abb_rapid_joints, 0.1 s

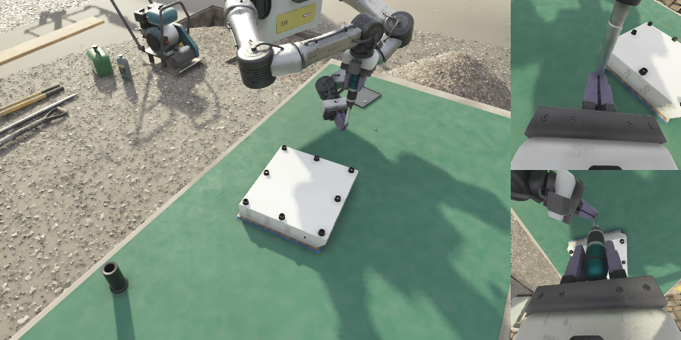R joints 84 35 -77 108 89 -100 -36, 490 -130 288, -1 1 -100, 95 31 -1, 31. L joints 78 0 -125 103 -8 -79 -61, 476 -124 111, 87 -40 -30, -42 -91 0, 2. Torso joints 332. Base. Camera 1048 -1000 878, -55 45 -70, 64 77 -1
T_ROB_R: MoveAbsJ [83.7,35.4,-76.7,108.0,88.6,-100.2,-35.9], vmax, fine, tool0;
T_ROB_R: g_MoveTo 31.0;
T_ROB_L: MoveAbsJ [78.3,0.4,-124.9,102.9,-8.2,-79.2,-61.4], vmax, fine, tool0;
T_ROB_L: g_MoveTo 1.8;
Set_torso [331.5];
Set_base [0.0,0.0,0.0];

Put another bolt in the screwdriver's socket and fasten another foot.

T_ROB_R: MoveAbsJ [83.6,35.4,-76.4,108.1,88.6,-100.4,-28.6], vmax, fine, tool0;
T_ROB_R: g_MoveTo 0.0;
T_ROB_L: g_MoveTo 0.0;
Set_base [0.1,-0.1,0.0];
